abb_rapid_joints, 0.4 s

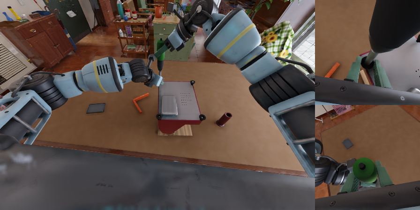R joints 104 10 -61 61 -88 71 -28, 636 52 373, 18 69 -70, 97 -26 -1, 37. L joints 97 29 -86 94 50 -54 44, 627 49 209, 60 -35 -72, -50 -86 0, 28. Torso joints 457. Base. Camera 155 8 606, 60 6 -79, 11 -99 0
T_ROB_R: MoveAbsJ [104.5,9.6,-61.0,60.8,-87.8,70.7,-28.4], vmax, fine, tool0;
T_ROB_R: g_MoveTo 36.9;
T_ROB_L: MoveAbsJ [97.5,28.8,-85.6,93.7,49.6,-54.0,44.2], vmax, fine, tool0;
T_ROB_L: g_MoveTo 28.2;
Set_torso [457.4];
Set_base [0.0,0.0,0.0];

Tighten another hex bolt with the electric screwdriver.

T_ROB_R: MoveAbsJ [103.9,9.4,-61.4,60.3,-88.1,70.3,-28.9], vmax, fine, tool0;
T_ROB_R: g_MoveTo 27.1;
T_ROB_L: MoveAbsJ [97.6,28.9,-85.6,93.7,49.8,-54.1,44.1], vmax, fine, tool0;
T_ROB_L: g_MoveTo 25.4;
Set_base [0.0,0.1,0.0];
